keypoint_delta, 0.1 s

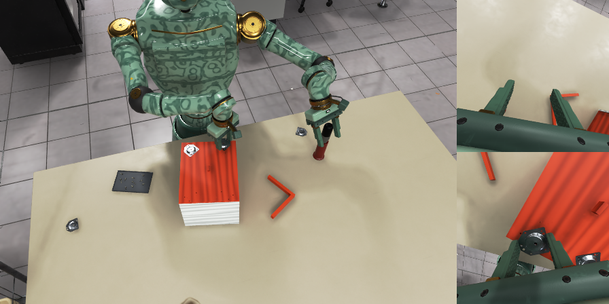R -31 999 753, 1 100 1, -68 2 -73, 46. L 323 926 709, 30 85 -43, -86 4 -51, 62. Base. Camera 1219, -1 82 58, 100 2 0

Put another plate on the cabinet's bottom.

R508508493492501492505500507 L500500500 B500500500
